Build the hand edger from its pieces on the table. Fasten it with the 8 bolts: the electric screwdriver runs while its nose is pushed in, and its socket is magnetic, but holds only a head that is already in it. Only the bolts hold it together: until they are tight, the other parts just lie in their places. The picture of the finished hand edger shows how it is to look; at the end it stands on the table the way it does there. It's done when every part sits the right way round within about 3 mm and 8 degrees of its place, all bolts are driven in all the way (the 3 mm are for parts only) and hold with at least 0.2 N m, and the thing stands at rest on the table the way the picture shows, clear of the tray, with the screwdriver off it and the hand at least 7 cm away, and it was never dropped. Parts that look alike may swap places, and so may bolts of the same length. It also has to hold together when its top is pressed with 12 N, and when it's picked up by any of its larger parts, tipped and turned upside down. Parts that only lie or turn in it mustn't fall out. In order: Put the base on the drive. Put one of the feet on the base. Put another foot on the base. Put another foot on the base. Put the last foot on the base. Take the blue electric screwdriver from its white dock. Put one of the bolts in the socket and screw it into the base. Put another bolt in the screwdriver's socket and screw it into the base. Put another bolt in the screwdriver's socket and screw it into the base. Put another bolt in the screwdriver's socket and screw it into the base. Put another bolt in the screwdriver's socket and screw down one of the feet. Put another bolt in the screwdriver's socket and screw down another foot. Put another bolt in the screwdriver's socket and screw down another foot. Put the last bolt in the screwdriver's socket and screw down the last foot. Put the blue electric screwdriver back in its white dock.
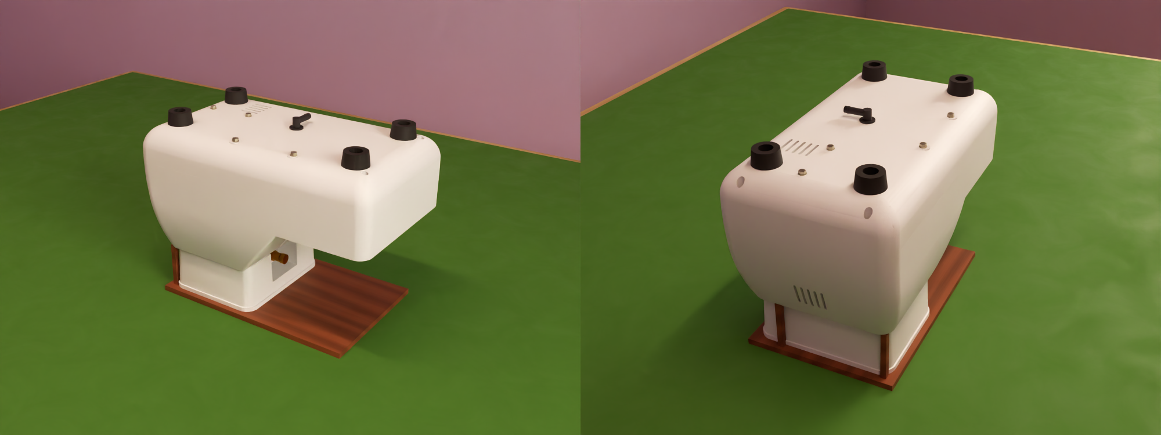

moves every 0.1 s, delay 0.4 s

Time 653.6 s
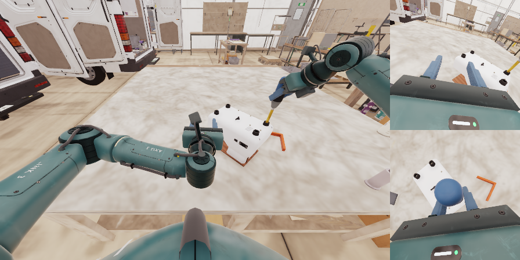C540 R581558369483578560596500526036e624550279 L510568345508513599600499492060e433561308 E500540

hold
R500505501
hold
hold
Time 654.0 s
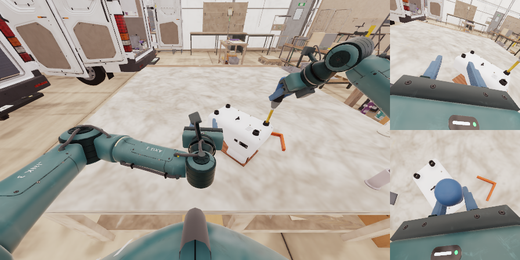C540 R581558369483578560596500526036e624550279 L510568345508513599600499492060e433561308 E500540

R500505501
hold
hold
R500505501
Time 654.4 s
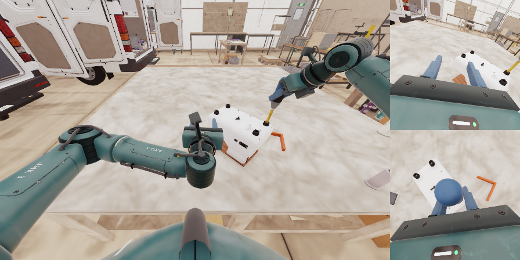C540 R581558369483578560596500526036e624550279 L510568345508513599600499492060e433561308 E500540

hold
hold
R500505501
hold
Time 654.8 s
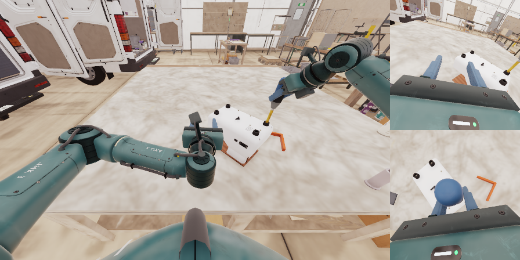C540 R581559369483578560596500526036e624550278 L510568345508513599600499492060e433561308 E500540

hold
R500505501
hold
hold
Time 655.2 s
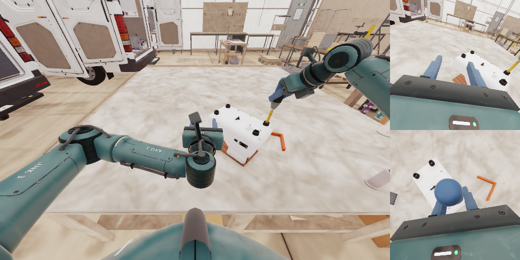C540 R581559369483578560596500526036e624550278 L510568345508513599600499492060e433561308 E500540

R500505501
hold
hold
R500505501
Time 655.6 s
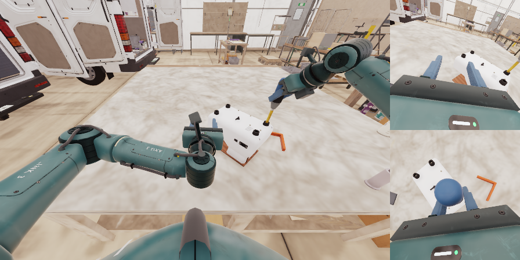C540 R581559369483578560596500526036e624550278 L510568345508513599600499492060e433561308 E500540

hold
hold
R500505501
hold
